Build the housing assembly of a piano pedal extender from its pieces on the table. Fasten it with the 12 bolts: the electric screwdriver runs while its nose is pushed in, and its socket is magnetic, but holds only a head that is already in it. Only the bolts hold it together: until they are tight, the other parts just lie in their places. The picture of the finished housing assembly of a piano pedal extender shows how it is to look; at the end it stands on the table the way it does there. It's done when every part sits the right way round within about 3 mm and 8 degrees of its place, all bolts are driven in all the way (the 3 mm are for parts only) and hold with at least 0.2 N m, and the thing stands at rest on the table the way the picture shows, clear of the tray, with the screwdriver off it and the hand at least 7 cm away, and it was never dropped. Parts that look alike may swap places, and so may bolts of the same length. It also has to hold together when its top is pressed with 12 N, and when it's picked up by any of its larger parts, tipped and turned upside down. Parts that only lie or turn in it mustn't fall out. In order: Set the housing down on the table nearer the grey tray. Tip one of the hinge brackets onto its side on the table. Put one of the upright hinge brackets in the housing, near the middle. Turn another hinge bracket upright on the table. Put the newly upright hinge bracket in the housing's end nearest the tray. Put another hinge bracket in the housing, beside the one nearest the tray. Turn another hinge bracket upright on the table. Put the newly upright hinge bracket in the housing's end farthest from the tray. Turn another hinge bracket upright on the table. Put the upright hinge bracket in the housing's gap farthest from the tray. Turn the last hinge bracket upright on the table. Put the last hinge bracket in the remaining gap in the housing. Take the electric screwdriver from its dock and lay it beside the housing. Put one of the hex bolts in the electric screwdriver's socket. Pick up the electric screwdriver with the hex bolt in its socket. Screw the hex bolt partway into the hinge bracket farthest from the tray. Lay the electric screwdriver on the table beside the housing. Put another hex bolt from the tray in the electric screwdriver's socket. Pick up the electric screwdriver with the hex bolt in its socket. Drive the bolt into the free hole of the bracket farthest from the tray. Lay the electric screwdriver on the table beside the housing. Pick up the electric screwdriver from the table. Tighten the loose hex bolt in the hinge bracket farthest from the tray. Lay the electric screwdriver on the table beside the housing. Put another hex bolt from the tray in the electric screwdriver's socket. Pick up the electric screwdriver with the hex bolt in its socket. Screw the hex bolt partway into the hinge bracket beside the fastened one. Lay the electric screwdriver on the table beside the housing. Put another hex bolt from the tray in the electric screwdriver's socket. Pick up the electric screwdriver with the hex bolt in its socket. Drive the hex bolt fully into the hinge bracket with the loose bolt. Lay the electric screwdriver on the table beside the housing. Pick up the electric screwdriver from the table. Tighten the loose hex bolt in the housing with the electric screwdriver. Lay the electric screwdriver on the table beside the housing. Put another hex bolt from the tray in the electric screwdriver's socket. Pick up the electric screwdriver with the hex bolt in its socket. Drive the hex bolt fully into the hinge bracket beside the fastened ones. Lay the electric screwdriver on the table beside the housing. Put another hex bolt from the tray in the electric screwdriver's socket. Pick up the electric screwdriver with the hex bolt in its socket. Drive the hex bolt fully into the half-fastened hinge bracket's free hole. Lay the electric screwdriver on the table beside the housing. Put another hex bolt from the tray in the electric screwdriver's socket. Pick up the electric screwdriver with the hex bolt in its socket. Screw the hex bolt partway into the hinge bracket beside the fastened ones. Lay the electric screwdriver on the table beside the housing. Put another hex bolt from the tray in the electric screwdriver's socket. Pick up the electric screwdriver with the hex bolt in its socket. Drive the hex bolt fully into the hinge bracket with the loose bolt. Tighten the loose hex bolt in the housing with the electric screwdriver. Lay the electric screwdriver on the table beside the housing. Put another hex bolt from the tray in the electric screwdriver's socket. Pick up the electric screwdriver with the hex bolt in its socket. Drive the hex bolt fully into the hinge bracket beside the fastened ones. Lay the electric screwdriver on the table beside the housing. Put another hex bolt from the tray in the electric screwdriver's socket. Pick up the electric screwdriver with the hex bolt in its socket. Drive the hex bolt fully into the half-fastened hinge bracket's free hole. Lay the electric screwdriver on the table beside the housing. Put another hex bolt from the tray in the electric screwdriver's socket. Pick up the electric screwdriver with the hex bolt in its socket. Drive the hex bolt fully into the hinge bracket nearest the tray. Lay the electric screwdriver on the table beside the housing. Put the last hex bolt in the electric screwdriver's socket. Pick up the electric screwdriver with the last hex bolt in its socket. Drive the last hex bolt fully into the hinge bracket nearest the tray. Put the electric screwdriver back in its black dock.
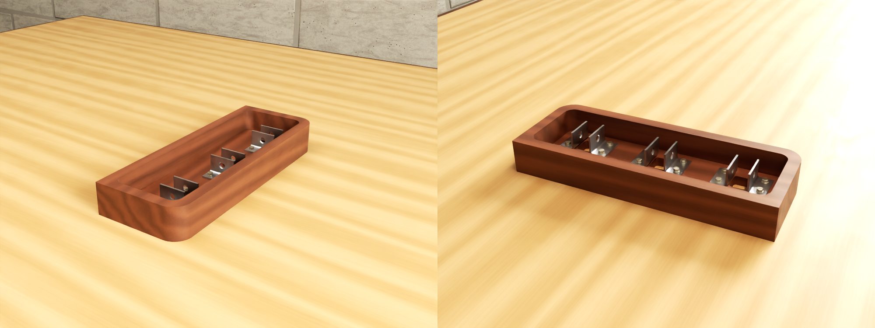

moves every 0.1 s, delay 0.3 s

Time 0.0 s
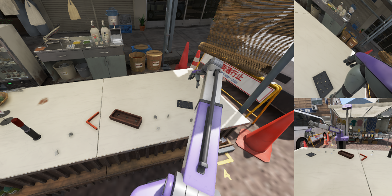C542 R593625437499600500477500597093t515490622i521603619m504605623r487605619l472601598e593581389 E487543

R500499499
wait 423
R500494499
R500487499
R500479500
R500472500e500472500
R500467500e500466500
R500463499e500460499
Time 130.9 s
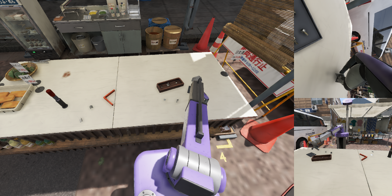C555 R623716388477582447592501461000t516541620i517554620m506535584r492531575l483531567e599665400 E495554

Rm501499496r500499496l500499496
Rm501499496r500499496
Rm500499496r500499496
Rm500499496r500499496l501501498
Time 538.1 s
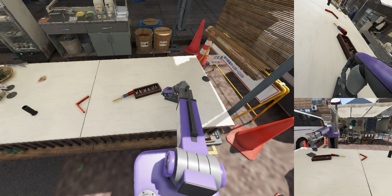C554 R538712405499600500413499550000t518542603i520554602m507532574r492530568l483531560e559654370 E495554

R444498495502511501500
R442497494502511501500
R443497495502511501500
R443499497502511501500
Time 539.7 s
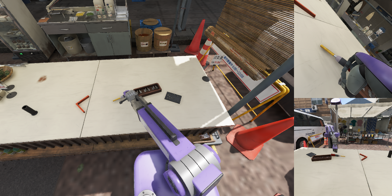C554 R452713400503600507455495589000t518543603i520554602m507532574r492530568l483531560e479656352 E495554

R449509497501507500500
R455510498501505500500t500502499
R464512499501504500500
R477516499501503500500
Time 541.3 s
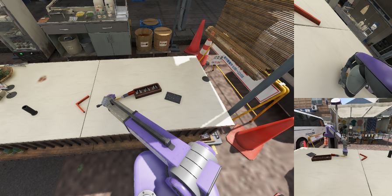C554 R416723398505599510472492596000t518543603i520552601m507532574r492530568l483531560e442666351 E495554

R511487502498499501500t499496501i499504502m500502505r500500505l500500505
R518478503497499502500t500493501i499507502m500501506r499501506l500500507
R521471505495498503500i499507502m500500507r499502505l500501508
R523470505494497503500m499501506r500501503
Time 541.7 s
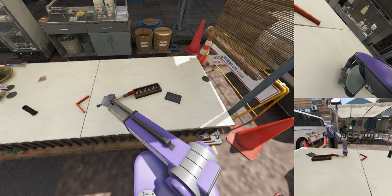C554 R416722399505599509472493596000t518543603i520552602m507532575r492530568l483531560e442666352 E495554

R522473503494497503500r500501503l500501505
R521482501496498502500m500501503l500501502
R518489501497499501500m500501502r500500502l500501502
R512496500m500501502
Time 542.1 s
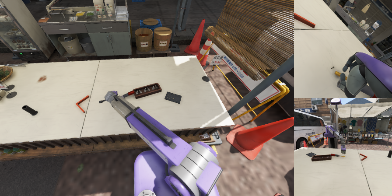C554 R423713400502600504470497595000t518537604i519560604m507533583r491532575l482531567e451657355 E495554

R506498500
Rm500501501l500500501
Rm500501501
hold
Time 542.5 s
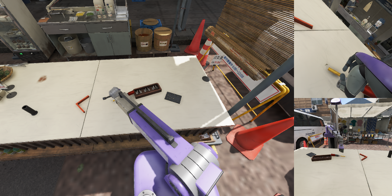C554 R429708400500600499467501595000t518536604i519560604m506535586r492532578l482532570e458651357 E495554

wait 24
Rt500496505i499505506m500502504r500500501
Rt500485513i498518514m499510517r499503513l500501505
Rt500469517i499532515m497537533r496520534l498509521
Rt497460513i502534509m496557531r495552542l491539534
Rt500473506i504527501m496552519r496566528l489562524
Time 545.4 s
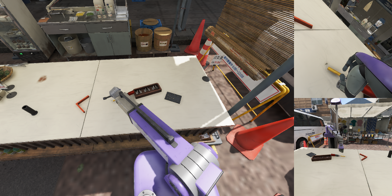C554 R430708400500600499468501595001t518534606i518563608m507537589r492532579l482532571e458651357 E495554

Rt500481501m502536505r498553509l492559508
Ri502506499m502518500r501525499
Rt499495500r501511497l501512495
Rt497498500r501505498l501505497
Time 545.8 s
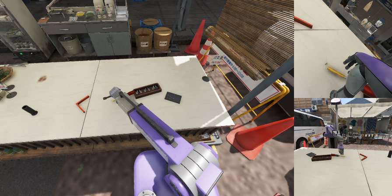C554 R430708400500600499468501595085t517496622i520600620m502593623r486586623l471577606e458651357 E495554

hold
R505497502500499503500t499504500i500497501m500497500r500498500l500499501
R512493506501497507500t500508500i500494502m500493500r500494500l500495503
R519491509501494512500t500511500i500491503m500490500r500491500l500492504
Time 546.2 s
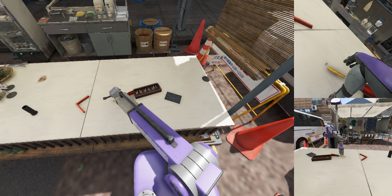C554 R430708400500600499468501595093t516490622i521604619m504605623r487604620l472601599e458651357 E495554

R523493509502492515500t500511500i500490503m500489500r500490500l500493503
R523495509502491517500t500511500i500490502m500489500r500489500l500493503
R522497510501492517500t500511500i500489502m500489500r500489500l500494502
R521498511501492517500t500510500i500490501m500490500r500490500
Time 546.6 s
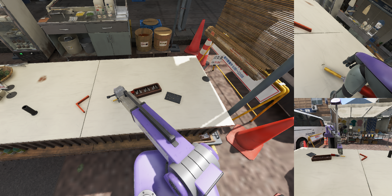C554 R434706403490600500463497593083t515499622i521597621m504597623r487597620l472595602e465651358 E495554

R521500511500492517500i500497501m500499500r500496500l501495502
R522501511500492517500t501518497i500492500m500497499r500497500l500496502
R523502513499492517500t502529493i499485500m500493499l500496501
R524503513499492517500t502530491i499482499m500490498
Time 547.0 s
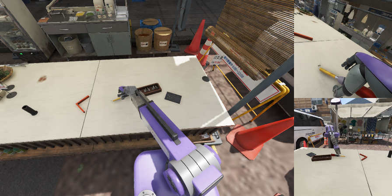C554 R441705407469595499454486588058t515511622i521584623m504584623r487585620l472588604e481654362 E495554

R523503513499493515500t501519494i500486498m500491499l500499500
R518502509499495510500t498477505i501511500m500504501
Ri501515500
R504499501
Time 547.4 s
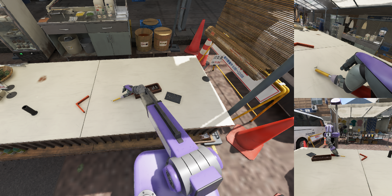C554 R448706411449586494449476583018t517540616i520569623m504577622r487583620l472584606e497661370 E495554

Rm500502500
hold
hold
hold
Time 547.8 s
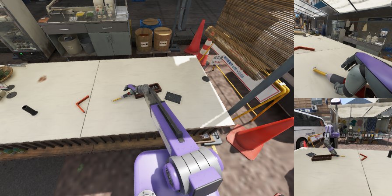C554 R451706413444583492448473581052t515515622i521581623m504582623r487583620l472584606e503665374 E495554

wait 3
R501500499
R500505498501500500500
R499511498
R498516500
R497518503
R498517504
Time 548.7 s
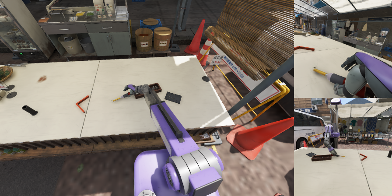C554 R451707413444583492449473581053t515514622i521582623m504582623r487583620l472584606e503666374 E495554

R498515503
R499511502
R500507501t500501500i500497500m500498500r500498500l500504499
R501503501t500505500i500494500m500495500r500495500l500501500
